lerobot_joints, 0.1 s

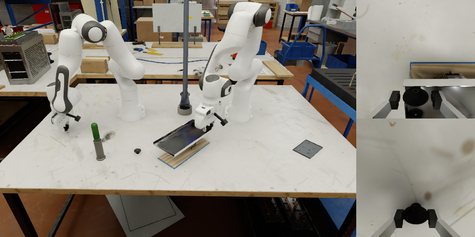R joints -32 24 -22 148 44 13 -182, 245 -727 23, 0 0 -100, 100 -6 0, 37. L joints -40 1 77 159 -4 20 89, 361 124 110, 0 0 -100, 75 -66 0, 49. Camera 1458 -22 805, -86 -1 -51, -2 100 0
{"right_j1.pos": -32.4, "right_j2.pos": 23.9, "right_j3.pos": -22.0, "right_j4.pos": 148.3, "right_j5.pos": 43.9, "right_j6.pos": 12.9, "right_j7.pos": -182.4, "right_grip.pos": 46, "left_j1.pos": -39.9, "left_j2.pos": 1.3, "left_j3.pos": 77.3, "left_j4.pos": 159.5, "left_j5.pos": -3.7, "left_j6.pos": 20.3, "left_j7.pos": 89.3, "left_grip.pos": 61}

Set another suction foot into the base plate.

{"right_j1.pos": -28.4, "right_j2.pos": 21.1, "right_j3.pos": -26.2, "right_j4.pos": 149.6, "right_j5.pos": 39.8, "right_j6.pos": 14.6, "right_j7.pos": -178.5, "right_grip.pos": 38, "left_j1.pos": -31.3, "left_j2.pos": -7.7, "left_j3.pos": 72.9, "left_j4.pos": 159.2, "left_j5.pos": 17.1, "left_j6.pos": 24.4, "left_j7.pos": 73.8, "left_grip.pos": 12}
